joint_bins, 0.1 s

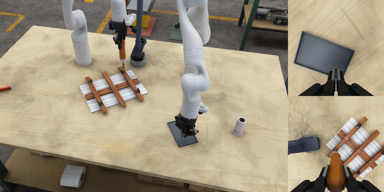R joints 54 3 -20 120 1 56 7, 138 -54 225, 0 2 -100, 99 -13 0, 30. L joints 12 40 20 103 -20 41 -121, 518 337 57, -1 -1 -100, 63 78 -1, 2. Camera 1254 307 1014, -69 -15 -71, -21 98 0

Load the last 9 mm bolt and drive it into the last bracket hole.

128 128 128 128 128 128 128 0 128 124 124 128 134 133 141 1
